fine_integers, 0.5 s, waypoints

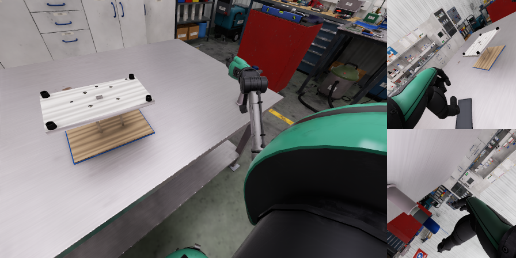R 456 -677 201, 16 -98 -9, 97 18 -15, 96, tips 15 -12 123, 21 105 125, 4 106 126, -13 107 122, -28 105 102. L 453 273 253, 28 -20 -94, -77 54 -34, 17, tips 17 -24 107, 17 -70 108, 7 -43 74, -10 -40 66, -21 -39 60. Base. Head -42 39. Camera 136 -57 495, 46 -52 -72, -66 -74 11
45583,-67682,20096,10565,14579,-11552,9600,1508,-1201,12296,2101,10462,12460,383,10619,12578,-1276,10658,12197,-2789,10454,10209,45267,27250,25328,-13630,26128,-4641,1750,1706,-2412,10650,1699,-6990,10762,664,-4332,7375,-966,-3984,6583,-2112,-3918,5954,0,0,0,-7354,6807

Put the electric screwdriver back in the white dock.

done
